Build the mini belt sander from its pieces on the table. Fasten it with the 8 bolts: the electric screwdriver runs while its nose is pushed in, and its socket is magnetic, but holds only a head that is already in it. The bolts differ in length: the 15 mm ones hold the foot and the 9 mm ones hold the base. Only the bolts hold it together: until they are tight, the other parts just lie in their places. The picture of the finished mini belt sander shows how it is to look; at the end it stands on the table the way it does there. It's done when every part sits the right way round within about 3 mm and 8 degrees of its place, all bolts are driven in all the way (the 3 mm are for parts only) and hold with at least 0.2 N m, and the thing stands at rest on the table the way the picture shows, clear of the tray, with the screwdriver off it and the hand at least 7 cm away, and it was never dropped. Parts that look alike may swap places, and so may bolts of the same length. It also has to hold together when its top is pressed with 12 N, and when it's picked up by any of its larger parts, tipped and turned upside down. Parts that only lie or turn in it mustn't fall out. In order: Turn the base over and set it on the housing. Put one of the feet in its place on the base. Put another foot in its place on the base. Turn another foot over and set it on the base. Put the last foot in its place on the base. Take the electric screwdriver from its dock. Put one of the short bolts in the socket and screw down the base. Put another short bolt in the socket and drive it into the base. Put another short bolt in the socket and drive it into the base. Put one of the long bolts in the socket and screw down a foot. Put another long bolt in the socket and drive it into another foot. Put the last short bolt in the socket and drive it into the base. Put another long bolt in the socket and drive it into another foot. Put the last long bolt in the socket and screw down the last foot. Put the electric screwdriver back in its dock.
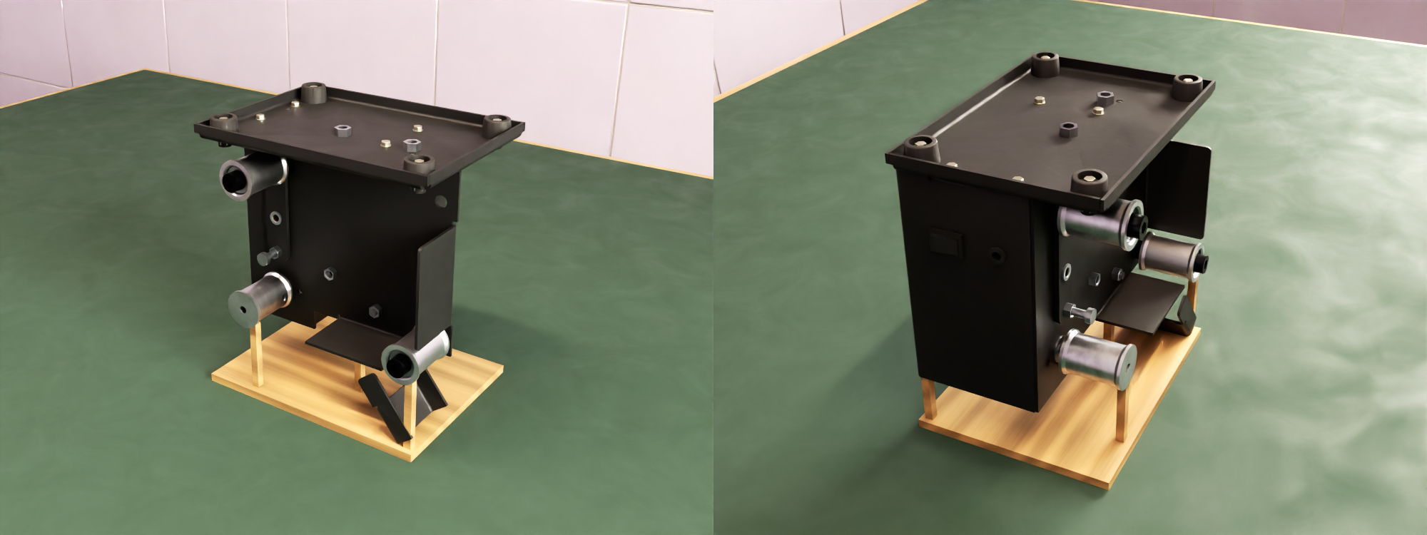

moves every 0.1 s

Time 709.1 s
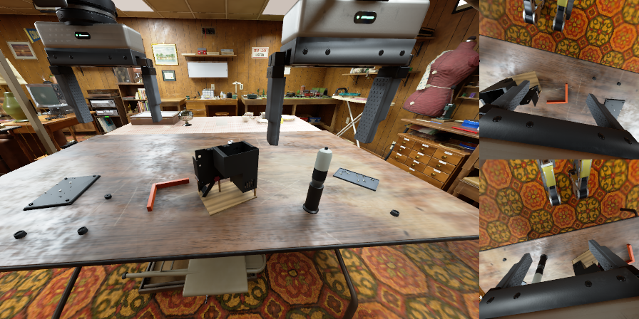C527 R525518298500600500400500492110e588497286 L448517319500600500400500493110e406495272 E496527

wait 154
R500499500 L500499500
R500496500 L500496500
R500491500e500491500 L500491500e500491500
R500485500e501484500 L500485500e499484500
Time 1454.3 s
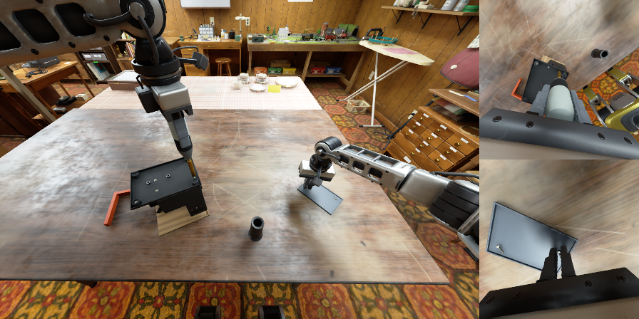C546 R569639344500600500402500519009e600564281 L467558320500600500558500418037e402512290 E500546

R500504500 L500501500
hold
R500501499
L500499501
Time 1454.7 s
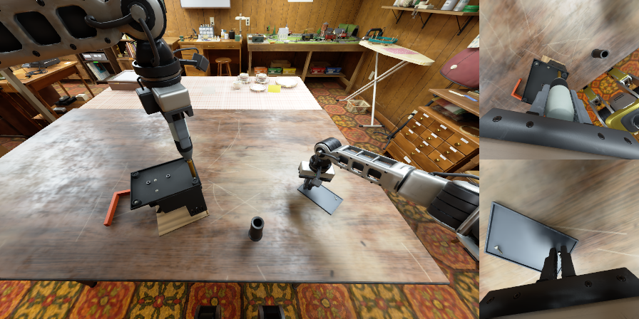C546 R569640344500600500402500519009e600564281 L467559320500600500558500418037e402512290 E500546

hold
L499499500
hold
L499499499
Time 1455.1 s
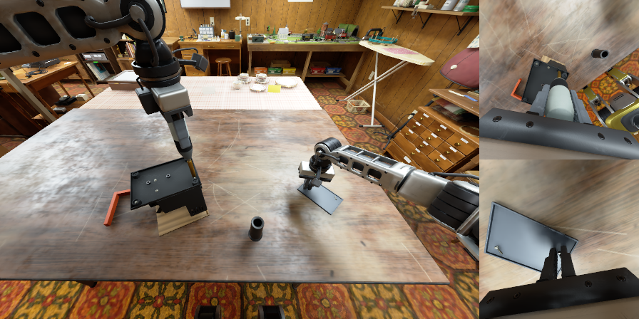C546 R569640344500600500402500519009e600564281 L466559321500600500558500418037e402512290 E500546

R500501500 L500499498
L501499498500500501500
hold
L502499500
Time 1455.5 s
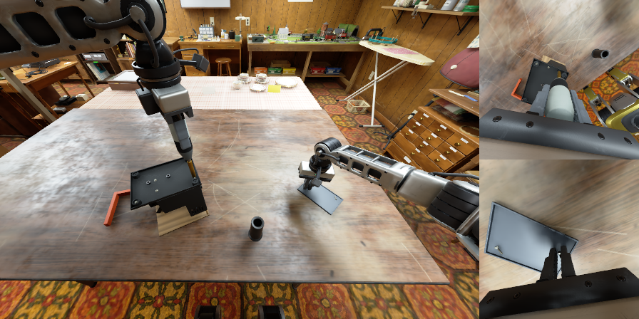C546 R569640344500600500402500519009e600564281 L467559320499600501558501418037e402512290 E500546

hold
L500500501499500500500
hold
hold
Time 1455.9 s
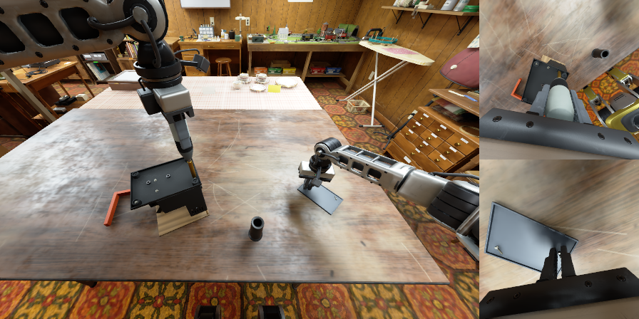C546 R569640344500600500402500519009e600564281 L467559321499600500558500418037e403512290 E500546

L500500499
hold
hold
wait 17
R500501500500500500497
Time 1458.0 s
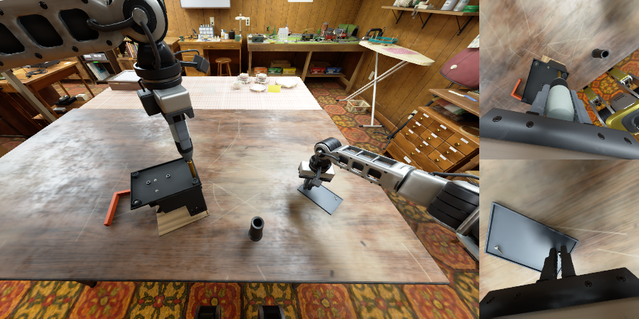C546 R569640344500600500402500519009e600564281 L467559320499600500558500418037e402513290 E500546

hold
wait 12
R500500499
R501499498
R502499496
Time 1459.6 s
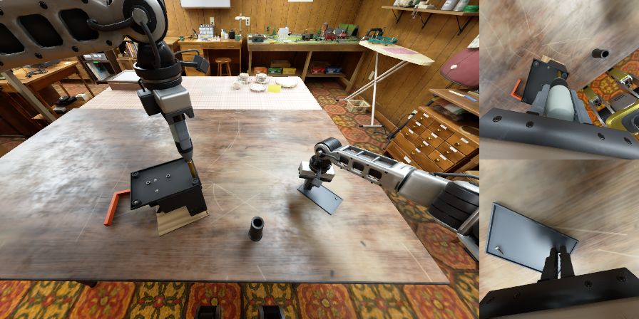C546 R569640343500600500402500518007e600564281 L467559320499600500558500418037e402513290 E500546

R503499495
R503500494
R503500495
R503500495
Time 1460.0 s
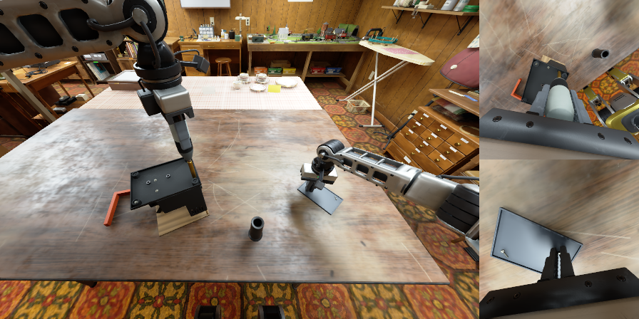C546 R571640341500600500402500519007e602564279 L467559320499600500558500418037e402513290 E500546

R502500496
R501500497
R501500499500500500505
hold
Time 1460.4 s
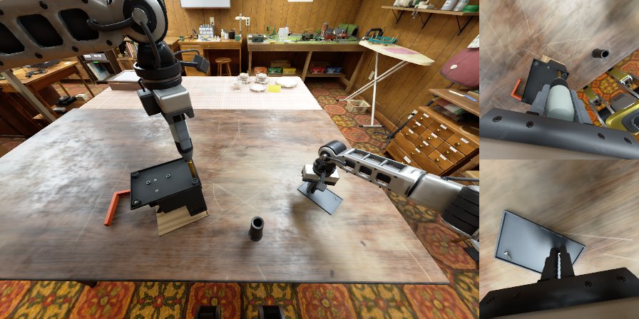C546 R571640339500600500402500519012e603563278 L467559320499600500558500418037e402513290 E500546

hold
hold
hold
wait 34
R500498500 L500500500
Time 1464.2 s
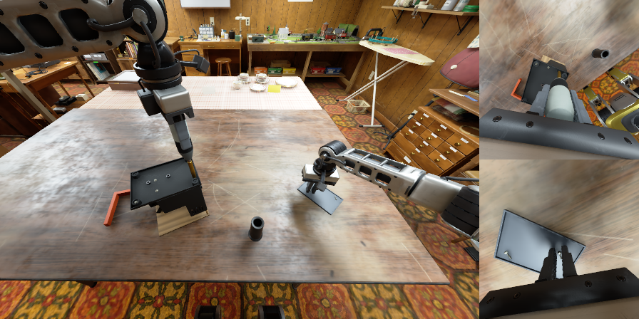C546 R571640340500600500402500519012e603563278 L467559320499600500558500418037e402513290 E500546

R500494500 L500504500
R501488502 L500506500
R502482507 L500507500
R503482511 L500507500
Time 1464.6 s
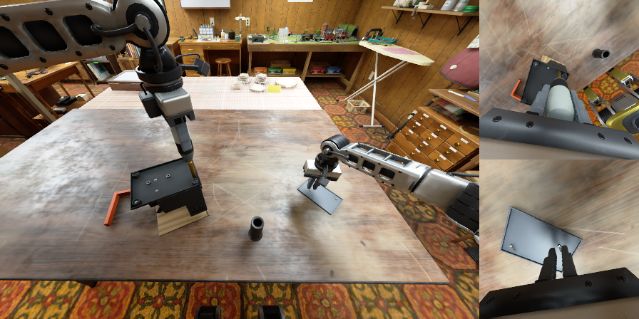C546 R572634342500600501402500519012e604562279 L467561321499600500558500418037e402513290 E500546

R502487512 L500507500
R501494509
R500502505 L499507500
R500505502
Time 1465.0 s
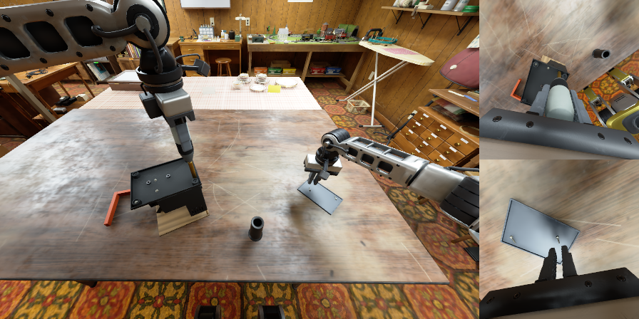C546 R572632345500600500402500519012e602560281 L467561321499600500558500418037e402513290 E500546

R500504500
hold
hold
hold
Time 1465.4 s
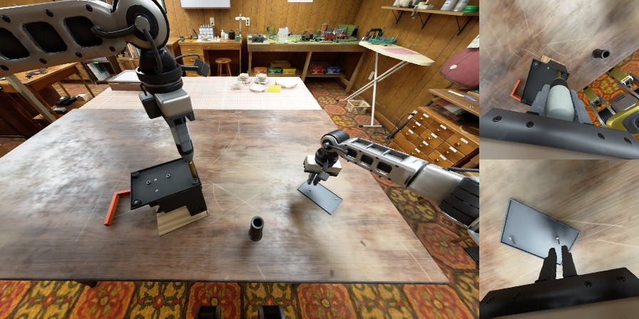C546 R572633345500600500402500519012e602561281 L467561321499600500558500418037e402514290 E500546

hold
hold
hold
L500507500
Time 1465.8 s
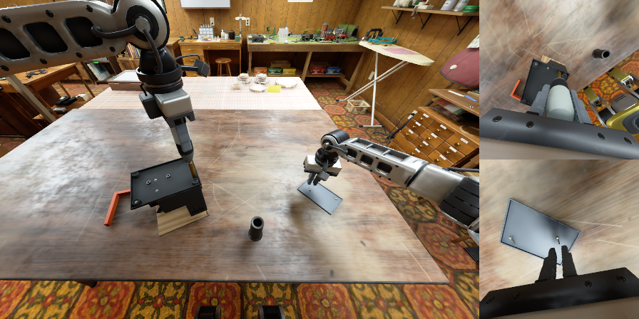C546 R572633345500600500402500519012e602561281 L467561321499600500558500418037e402514290 E500546

hold
hold
hold
hold
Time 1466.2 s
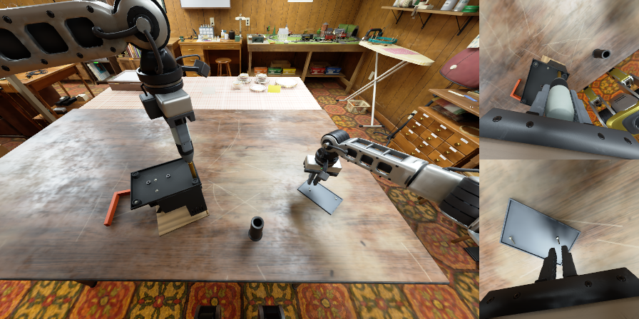C546 R572633345500600500402500519012e602561281 L467561321499600500558500418037e402514290 E500546

hold
hold
hold
hold
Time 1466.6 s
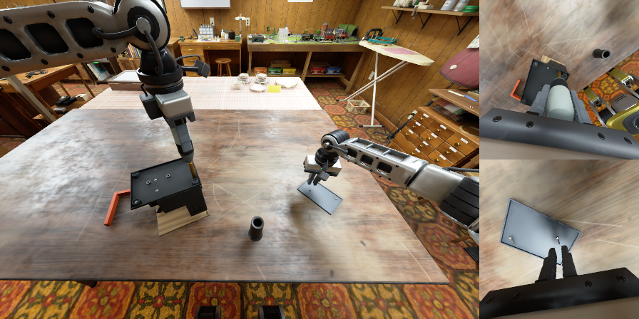C546 R572633345500600500402500519012e602561281 L467561321499600500558500418037e402514290 E500546

hold
hold
L500507500
hold
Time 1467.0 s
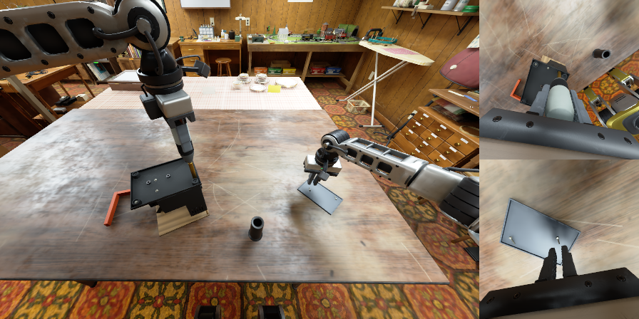C546 R572633345500600500402500519012e602561281 L467561321499600500558500418037e402514290 E500546

hold
hold
hold
L500507500
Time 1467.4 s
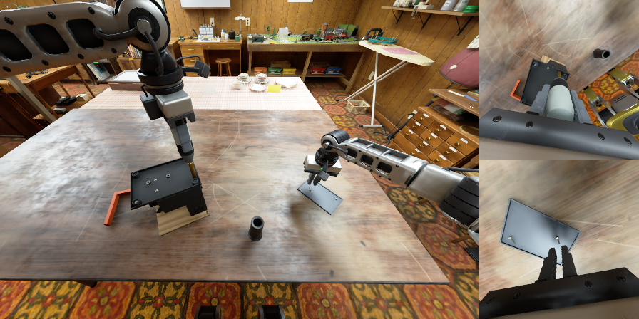C546 R572633345500600500402500519012e602561281 L467562321499600500558501418037e402514290 E500546

hold
hold
hold
L500507500
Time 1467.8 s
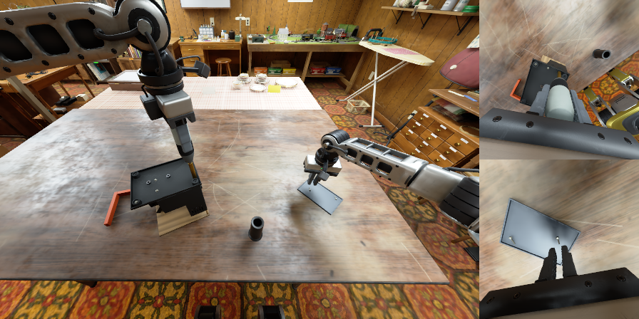C546 R572633345500600500402500519012e602561281 L467562321499600500559500419037e402514290 E500546

hold
hold
hold
hold
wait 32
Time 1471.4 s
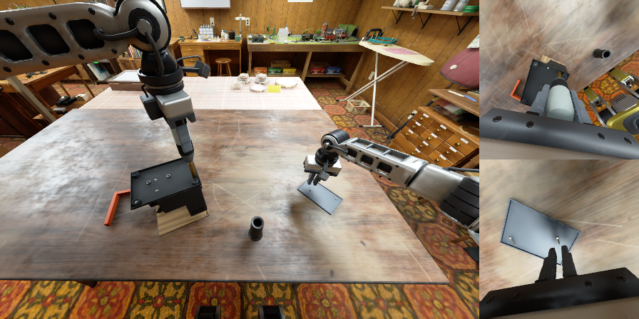C546 R572633345500600500402500519012e602561281 L467562321499600500558501419037e402514291 E500546

hold
hold
hold
hold
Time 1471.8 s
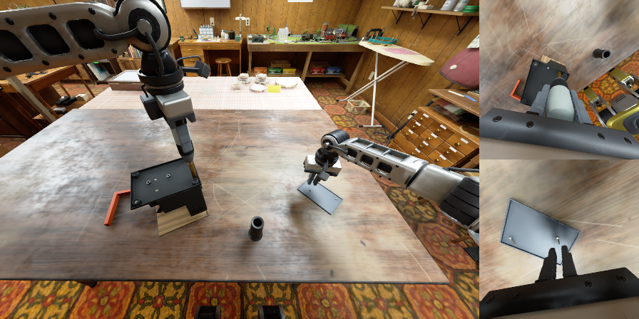C546 R572633345500600500402500519012e602561281 L467562321499600500558501418037e402514291 E500546

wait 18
R500503500500499500500 L499504500
R499508499 L499498500
R499511498500499500500 L500488500499499500500
R499512498500498500500 L503478499499497500500
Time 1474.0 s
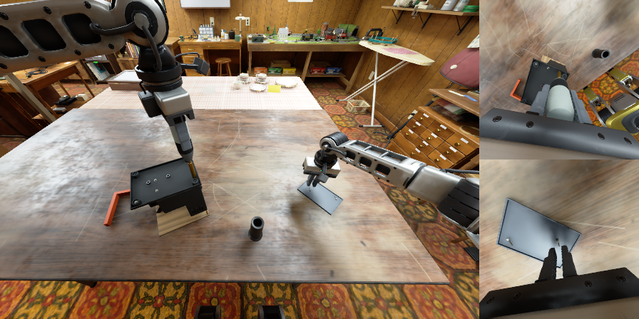C546 R572635344500600500402500518012e602562281 L467560321500600500558500419037e402513290 E500546

R500510498 L514473499500490500500
R500508499 L531480500501480500500
R500506500 L545487502502472500500e536482514
R500505500 L550489501501468500500
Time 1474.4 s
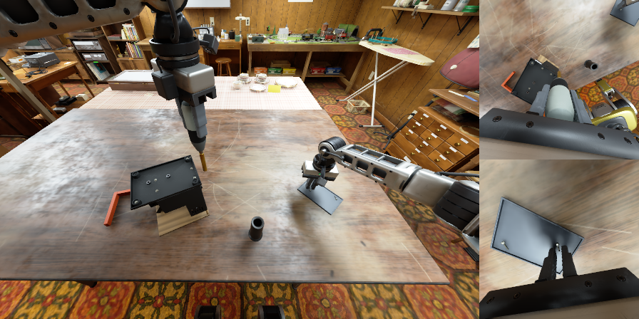C546 R572639344500600500401500516012e601563280 L478551321500600500578500437037e413506294 E500546

R500504499 L546491502500469500500
L539495504500473499500
R499501500500500500489 L527500507499481499500
L515503509499490500500
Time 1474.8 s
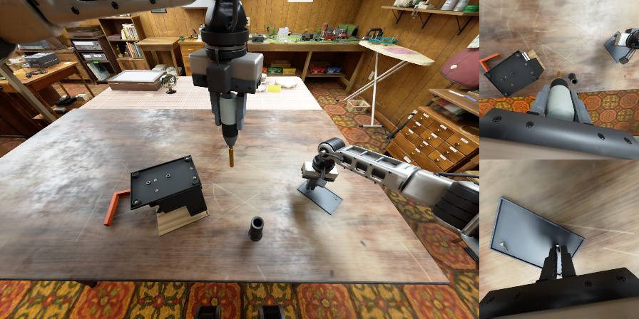C546 R572640344500600500401500516009e601563281 L494549322500600500595500470037e428502298 E500546

L507503508
hold
hold
hold
hold
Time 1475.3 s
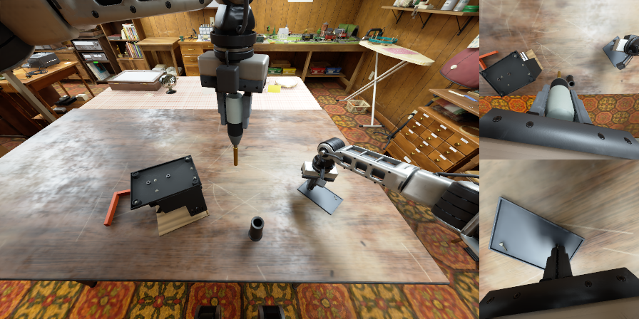C546 R572640344500600500401500516002e601563281 L497550325500600499597500475037e431503299 E500546

hold
L500499500501500500500
hold
hold
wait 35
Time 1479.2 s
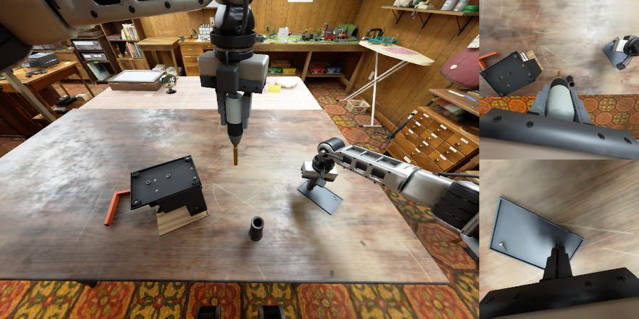C546 R572640344500600500401500516002e601563281 L497550325500600500597500475037e430503299 E500546

R500496499
R500490499
R499479500499502502500 L500499500
R495471498497505506500
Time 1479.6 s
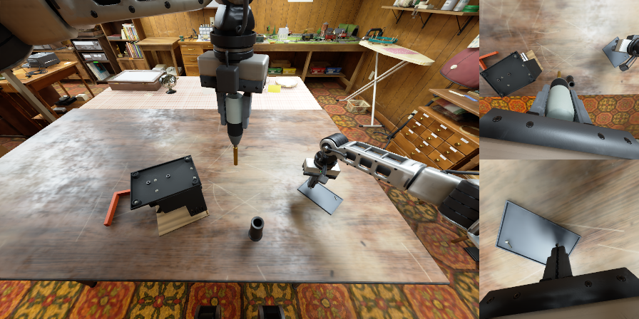C546 R571634343498600499402498518002e602562280 L497550325500600500597500475037e430503299 E500546

R483468494493512513500
R470469490489517519500
R461472488487520523500
R455475487486521525500
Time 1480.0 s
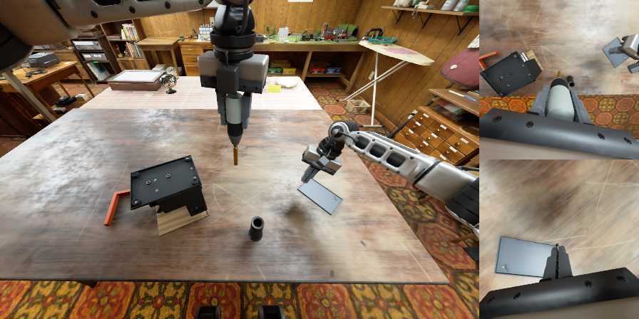C546 R558621339467594488414476545002e604560280 L497550325500600500597500475037e431503299 E500546

R453476488484521525500
R454475489484520525500
R456474490483520525500
R457473490483520525500
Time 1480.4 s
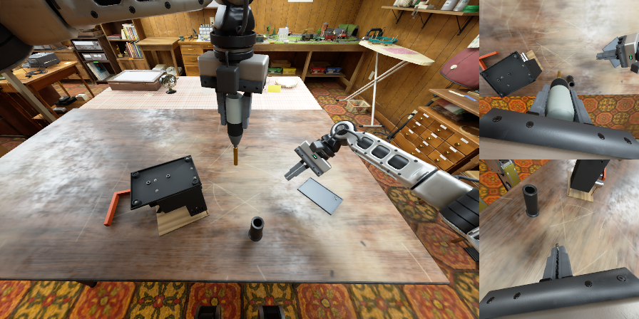C546 R538610334431571483444464575002e603564277 L497550325500600500597500475037e430503299 E500546

R458471491482519525500
R459470492480519525500
R459470492478518524500
R458471493478517523500
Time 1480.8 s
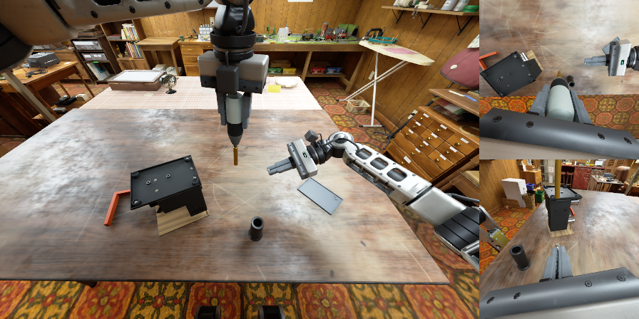C546 R520597330408537489480477595002e602571272 L497550325500600500597500475037e430503299 E500546

R459474495479515520500
R462479496482513517500
R467486498487509512500
R473491499493505507500
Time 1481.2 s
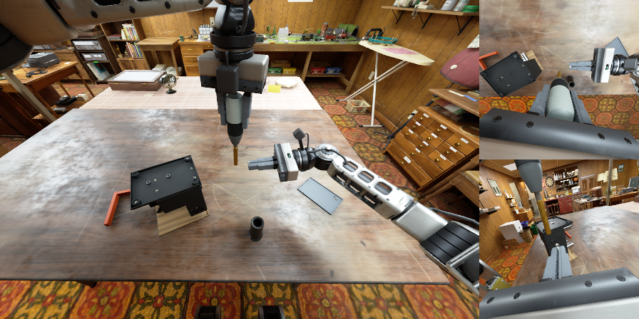C546 R505589329401514499498499600002e598579269 L497550325500600500597500475037e430503299 E500546

R480495500497502503500
R485498500
R492499500
R497500499
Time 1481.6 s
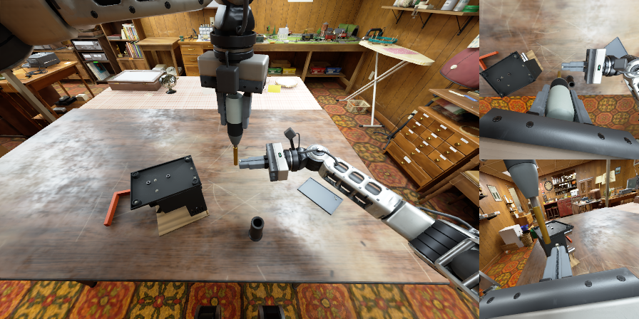C546 R499588329401512500500500600002e595580270 L497550325500600500597500475037e431503299 E500546

hold
hold
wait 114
L501499501
L502498503
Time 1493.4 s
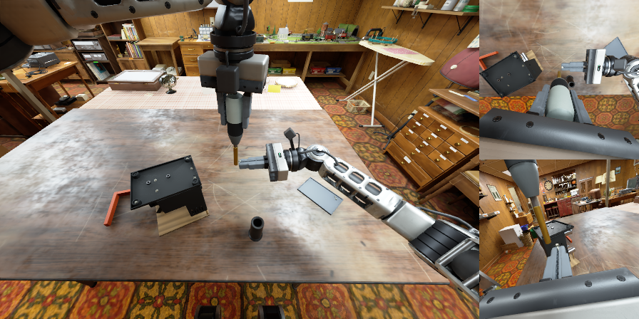C546 R499588329401512500500500600002e595580270 L497550325500600500597500475037e431503299 E500546

L503498504
L503498505
L502499504
L502499504
